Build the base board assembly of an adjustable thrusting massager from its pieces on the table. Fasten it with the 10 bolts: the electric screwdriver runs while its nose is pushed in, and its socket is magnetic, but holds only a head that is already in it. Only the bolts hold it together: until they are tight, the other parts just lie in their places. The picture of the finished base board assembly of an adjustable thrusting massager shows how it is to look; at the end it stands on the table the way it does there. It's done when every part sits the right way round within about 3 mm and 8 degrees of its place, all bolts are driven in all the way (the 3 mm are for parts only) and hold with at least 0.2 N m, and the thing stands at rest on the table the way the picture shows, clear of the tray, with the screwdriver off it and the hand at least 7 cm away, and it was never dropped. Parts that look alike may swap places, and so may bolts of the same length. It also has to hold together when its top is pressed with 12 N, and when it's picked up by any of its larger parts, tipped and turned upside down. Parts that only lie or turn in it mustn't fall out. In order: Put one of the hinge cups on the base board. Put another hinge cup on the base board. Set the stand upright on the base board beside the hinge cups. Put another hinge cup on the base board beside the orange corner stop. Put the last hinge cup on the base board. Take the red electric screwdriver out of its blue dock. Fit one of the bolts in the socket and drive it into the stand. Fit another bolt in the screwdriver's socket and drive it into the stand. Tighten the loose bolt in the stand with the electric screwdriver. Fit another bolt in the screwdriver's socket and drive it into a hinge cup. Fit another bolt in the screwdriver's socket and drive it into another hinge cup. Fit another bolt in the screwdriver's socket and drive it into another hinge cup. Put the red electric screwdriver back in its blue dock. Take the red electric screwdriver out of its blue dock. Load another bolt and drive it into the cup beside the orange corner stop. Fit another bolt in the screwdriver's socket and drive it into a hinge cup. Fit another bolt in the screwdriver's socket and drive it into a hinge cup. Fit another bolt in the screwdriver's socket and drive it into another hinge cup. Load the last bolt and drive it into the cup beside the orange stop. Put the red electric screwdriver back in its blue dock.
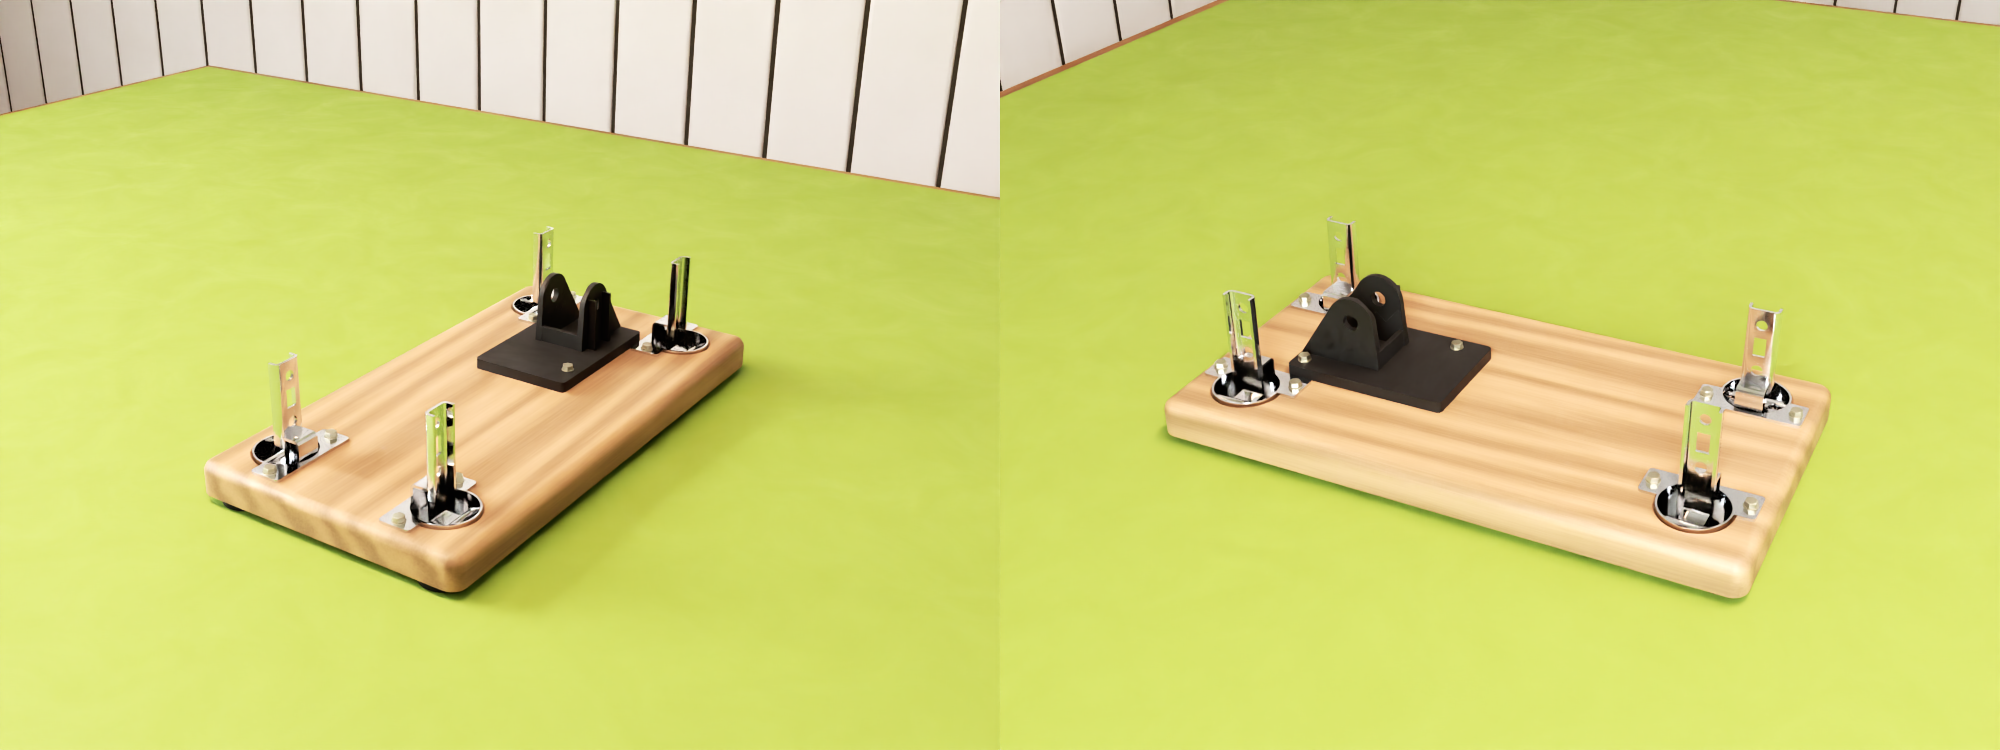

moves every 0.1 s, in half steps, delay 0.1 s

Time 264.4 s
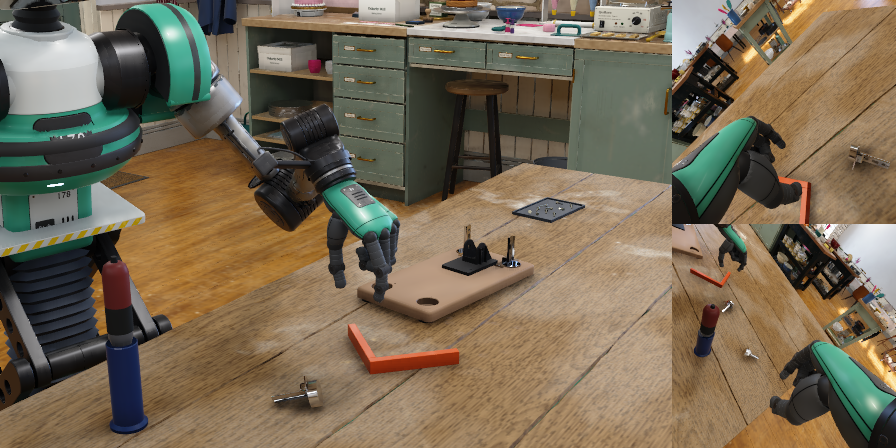C518 R408580461501600501600499492015t515526624i515568626m506544574r490540566l478539559e308548494 L510615531500600500428500570035t515488624i515419625m506456574r490460566l479461560e483610622

hold
hold
hold
hold
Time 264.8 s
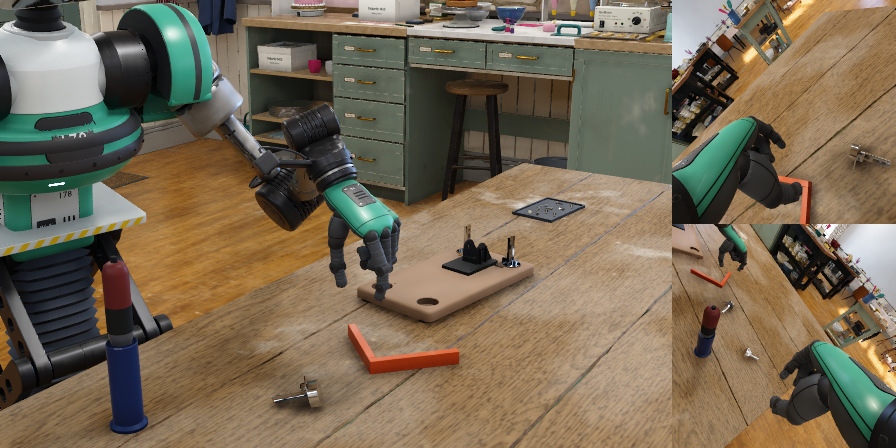C518 R408579462501600501600499492015t515526624i515568626m506544574r490540566l478539559e308548494 L510615531500600499428500570035t515488624i515419625m506456574r490460566l479461560e484610622

hold
hold
hold
hold
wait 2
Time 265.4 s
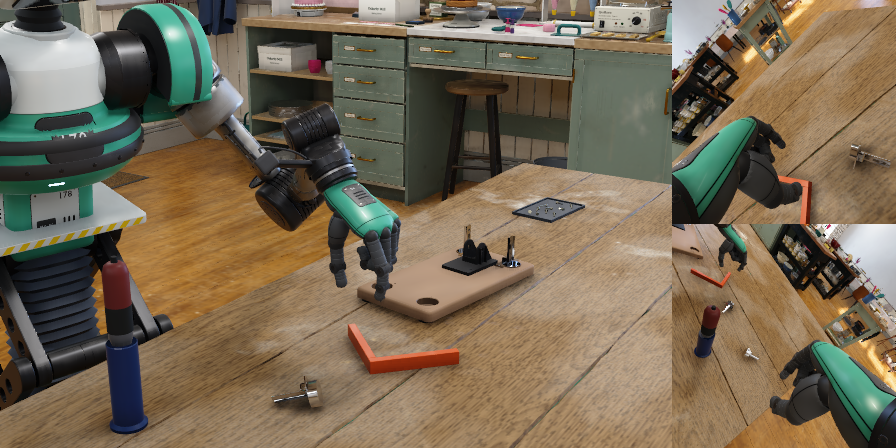C518 R408579462501600501600499492015t515526624i515568626m506544574r490540566l478539559e308548494 L510615532500600499428500570035t515488624i515419625m506456574r490460566l479461560e484610622

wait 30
R504504500502500499500 L497500499502502499500t500499500i500501500
R519516496505498497500 L491502496502508496500
R535532494510496497500 L483504491506514494500t500499500
R551550489513494495500 L474508483508520491500t500491500i500509500m500500499r500500499l500500499
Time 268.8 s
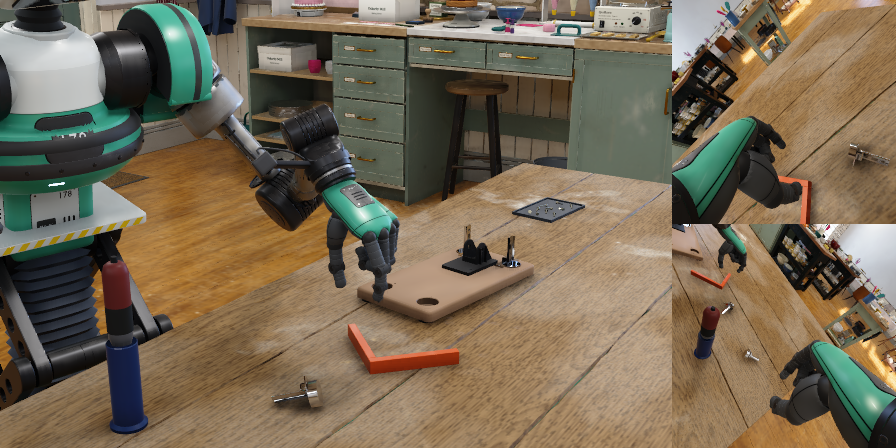C518 R410581462502600502600498492015t515526624i515568626m506544574r490540566l478539559e310548493 L510615531501600500430501571034t515487624i515420625m506456574r490460566l479461560e484610622

R562562488517492493500 L469510478512526489500t501482498i501517498m500500497r500500497l500500497
R566570486518492492500 L467512478514530488500t502470493i503528493
R567570485518492492500 L467512478514530488500t500503501i500496501m500501500r500500499l500500499
R570570486518492492500 L465512479511530487500m500500502r500500502l500500502
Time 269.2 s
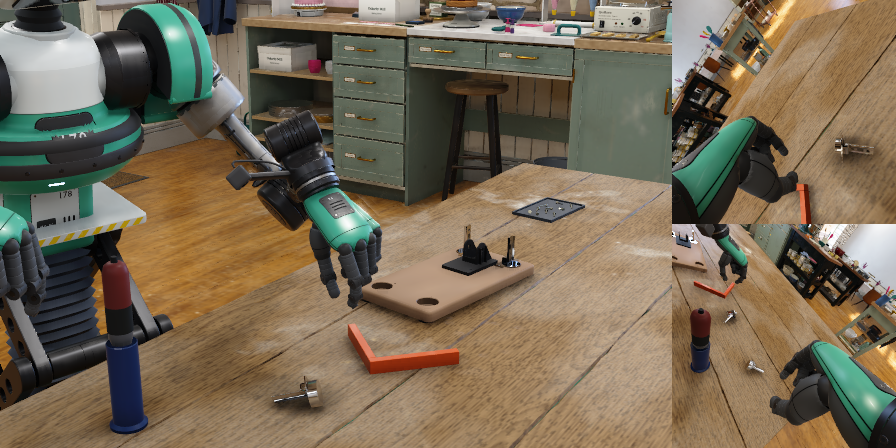C518 R422593460505599514600495497015t515526624i515568626m506544574r490540566l478539559e320548487 L504617528510599508444499583006t516468622i517438623m507456571r490460563l479461557e485609619

R570570486518492492500e580520471 L464510481511530487500t499514503i498487503l500500502
R570570486518492492500 L464508481514530488500m500500502r500500502
R572570485518492492500 L465508479514530488500t500499500i500502500l500500501
R573570486520492491500 L465510479511530487500i500502500r500500501
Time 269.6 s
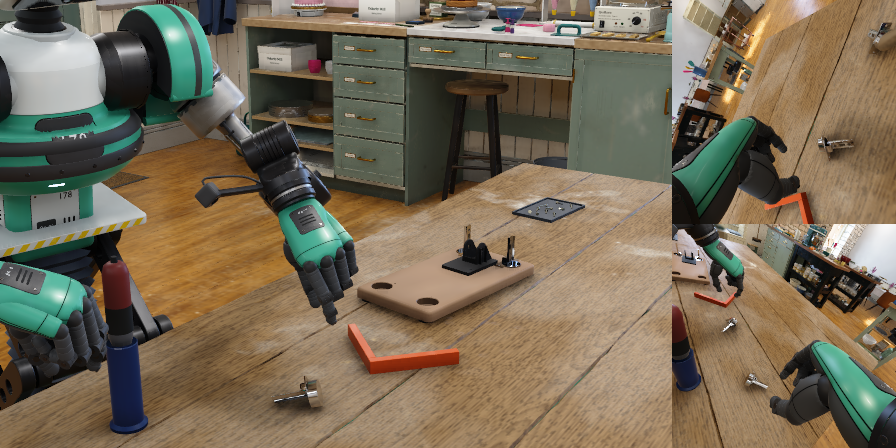C518 R437608457508595529600490503015t515526624i515568626m506544574r490540566l478539559e337552481 L497620523522597514463495593023t515479624i515427626m507456573r490460565l479461559e486608615

R567572488518492492500 L465512479511530487500t500497500i500503500
R557570491514494492500e593570509 L465512479514530488500t500493499i500505499
R542566492510496494500 L467514478512528489500t501485497i502513497m500500497r500500497l500500498
R520558495505498497500 L469524481510526490500t502476493i503522493
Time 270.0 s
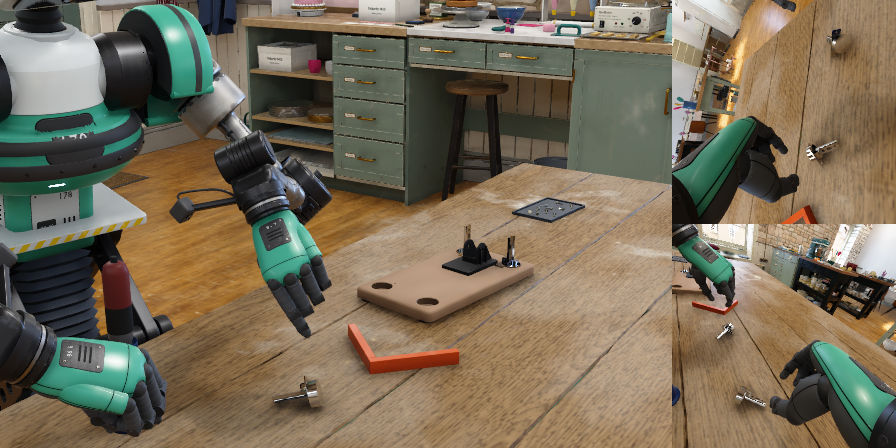C518 R451622455511590542599484507015t515526624i515568626m506544574r490540566l478539559e358565480 L490622519535592517483489598017t515476624i515430625m507457574r490460566l479461560e486606611

R506544499e522536510 L474534487508520491500t499504501i499497501m500500499r500500499l500500499
R500522500 L485538495504512495500t499512503m500500502r500500502l500500502
L495534498l500500502
L500518500
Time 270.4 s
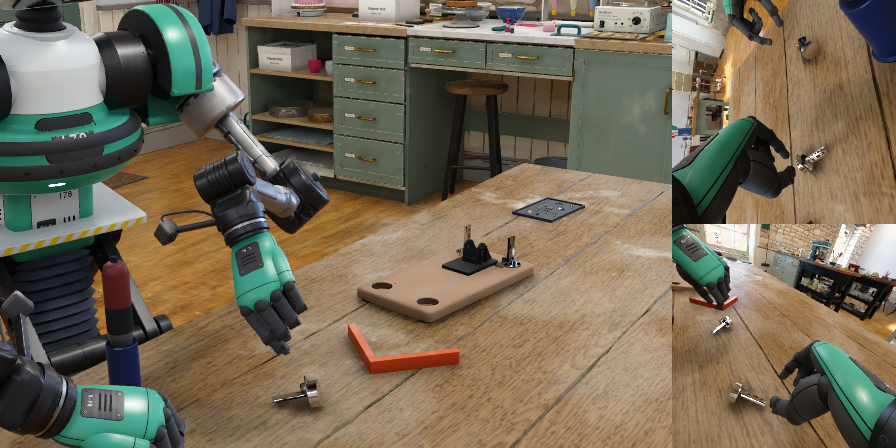C518 R454632455512589544598483508015t515526624i515568626m506544574r490540566l478539559e365573482 L485629516543589517497483598009t515470624i516435625m507457573r490460564l479461559e485607608

hold
hold
hold
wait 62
L498508501t500497500i500502500
